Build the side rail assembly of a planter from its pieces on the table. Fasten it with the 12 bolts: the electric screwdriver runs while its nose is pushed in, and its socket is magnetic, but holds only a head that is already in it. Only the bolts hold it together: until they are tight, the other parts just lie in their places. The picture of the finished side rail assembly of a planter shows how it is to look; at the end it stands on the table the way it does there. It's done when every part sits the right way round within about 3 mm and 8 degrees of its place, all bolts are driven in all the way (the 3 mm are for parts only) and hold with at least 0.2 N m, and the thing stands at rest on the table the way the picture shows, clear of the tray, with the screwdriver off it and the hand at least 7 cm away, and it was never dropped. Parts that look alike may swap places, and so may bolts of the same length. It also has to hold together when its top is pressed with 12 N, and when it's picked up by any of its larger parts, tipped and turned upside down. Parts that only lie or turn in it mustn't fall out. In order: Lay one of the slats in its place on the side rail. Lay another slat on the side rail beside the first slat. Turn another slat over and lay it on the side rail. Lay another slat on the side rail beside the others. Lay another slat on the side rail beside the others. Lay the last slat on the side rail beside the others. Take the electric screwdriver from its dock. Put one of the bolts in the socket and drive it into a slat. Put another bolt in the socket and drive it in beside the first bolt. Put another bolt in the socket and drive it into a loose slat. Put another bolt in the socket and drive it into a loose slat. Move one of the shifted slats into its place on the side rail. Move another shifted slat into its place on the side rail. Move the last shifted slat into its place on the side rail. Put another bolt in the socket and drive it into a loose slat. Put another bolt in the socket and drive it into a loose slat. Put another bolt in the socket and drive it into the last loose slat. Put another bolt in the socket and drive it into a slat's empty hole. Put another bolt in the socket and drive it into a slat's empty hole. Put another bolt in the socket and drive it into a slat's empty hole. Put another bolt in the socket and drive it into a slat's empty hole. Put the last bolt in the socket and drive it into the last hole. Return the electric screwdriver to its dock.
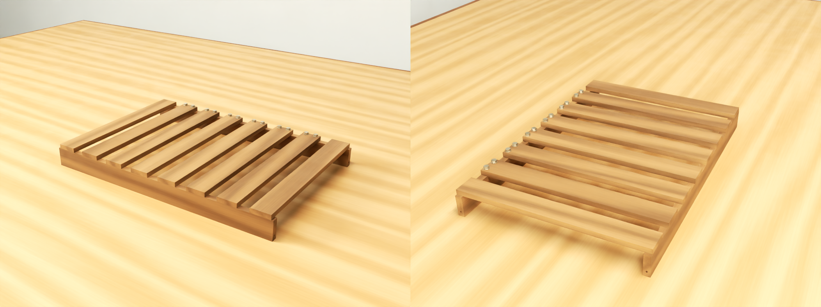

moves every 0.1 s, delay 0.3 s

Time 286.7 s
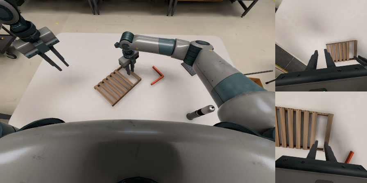C566 R490656360500600500569500572045e575586336 L402607331500600500567500574028e341553274

R566501504
R567500505500503500500
R569500506
R570501507500502500500
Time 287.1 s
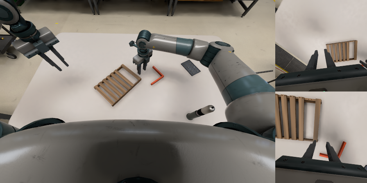C566 R511657362500600500571500571045e594585332 L402607331500600500567500574028e340553274

R570502507500502500500
R569502507
R568502508500503500500
R568503509
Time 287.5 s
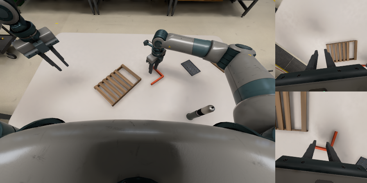C566 R530657364500600500572500569045e607583327 L402607331500600500567500574028e340553274

R568504508500503499500
R567503508
R567501507500502500500
R568500507500502500500
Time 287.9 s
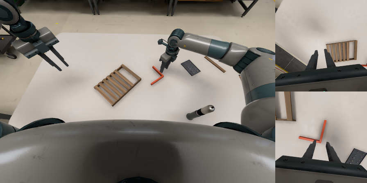C566 R551658367500600500574500567045e621581319 L402607331500600500567500574028e340553274

R569500507500503500500
R569500507
R569500506500502499500
R569500506500502500500
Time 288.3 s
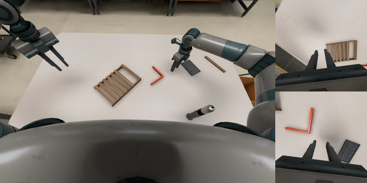C566 R574659371500600500576500565045e634577309 L402607331500600500567500574028e340553274

R568499506500502500500
R568499506500503500500
R567499506
R568500507501503499500
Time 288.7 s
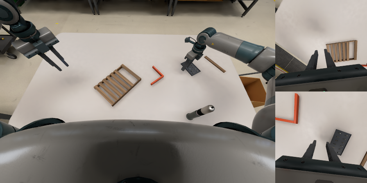C566 R593659373500600500577500564045e639575304 L401607331500600500567500574028e340553274

R567501507
R568502508501502499500
R567501508500502499500
R566501508500502499500
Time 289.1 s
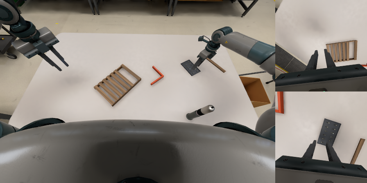C565 R617658375500600500580500560045e644571296 L401605333500600500568500573028e339552278

R564500507500502499500
R557501505501502499500
R544501504
R529500502
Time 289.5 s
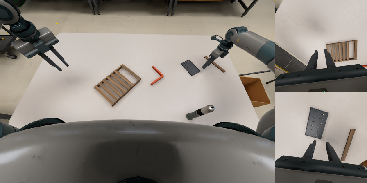C565 R638659378500600499581500558045e644571296 L401605333500600500568500573028e339552278

R516500501
R507499499
hold
R500499499500501500500
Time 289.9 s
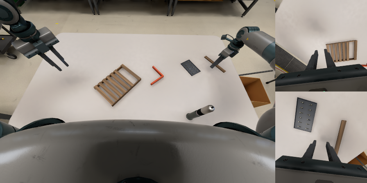C565 R651659379500600500582500557045e643571297 L401605333500600500568500573028e339552278

hold
hold
R500499499500500500500
hold
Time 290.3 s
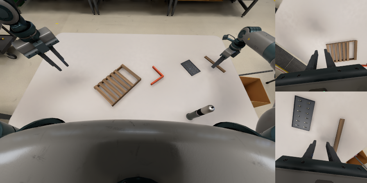C565 R653659380500600500582500557045e643571298 L401605333500600500568500573028e339552278

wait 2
B504497500
B514490500
B527481500
B536474500
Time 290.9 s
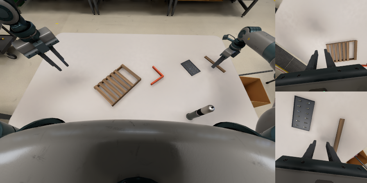C565 R653659380500600500582500557045e644571298 L401605333500600500568500573028e339552278

B539471500
B535475500
R499496496 B523483500
hold
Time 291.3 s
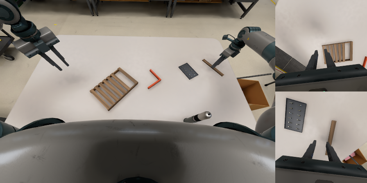C565 R658657380501600500583500556045e646569297 L406604335500600500568500573028e342550278

hold
hold
hold
hold
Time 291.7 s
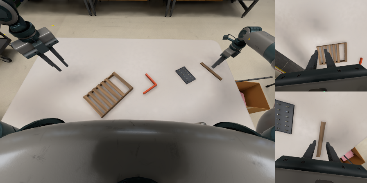C565 R651661377500600500583500556045e642572295 L399607332500600500568500573028e336553275

hold
hold
hold
hold
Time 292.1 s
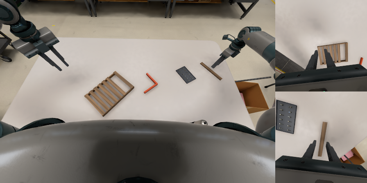C565 R653662381500600500582500557045e644573299 L402608333500600500568500574028e340554277

hold
hold
hold
hold
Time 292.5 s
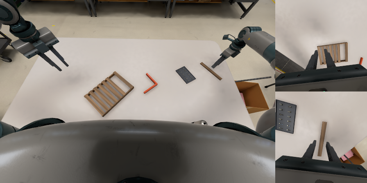C565 R653661380500600500582500557045e644573298 L401607332500600500567500574028e339554276

hold
hold
hold
hold
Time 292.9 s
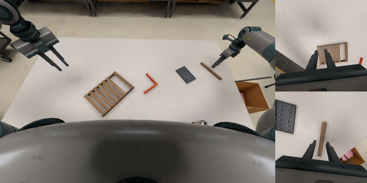C565 R653661380500600500582500557045e644573298 L402608332500600500568500574028e339554276

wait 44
R500501499
R500504499
R501511500
R501520501
R502528502
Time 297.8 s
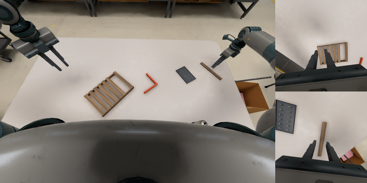C565 R653662380500600500582500557045e644573298 L401608332500600500568500574028e339554276

R502534502
R502533501
R502526500
R501518499
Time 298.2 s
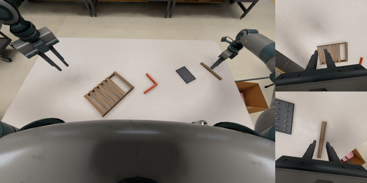C565 R653667380500600500582500557045e642576300 L402608332500600500568500574028e339554276

R500510499
hold
hold
hold
